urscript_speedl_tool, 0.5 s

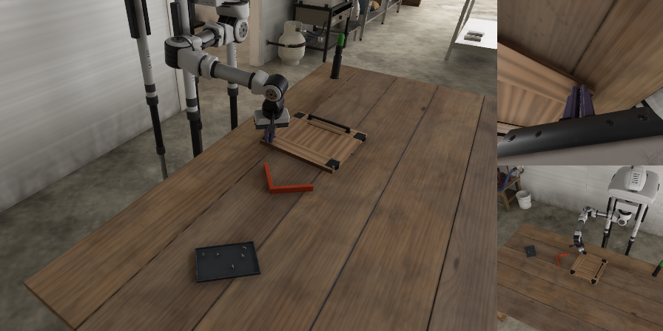R 74 642 1012, -4 97 24, -99 0 -16, 5. Base. Camera 672, 0 60 80, 100 0 0

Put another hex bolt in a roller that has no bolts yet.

speedl(in_tool([-0.002, -0.006, 0.001, -0.20, 0.00, -0.76]), a=5)
rq_move(246)
set_base([0.000, 0.000, 0.000])
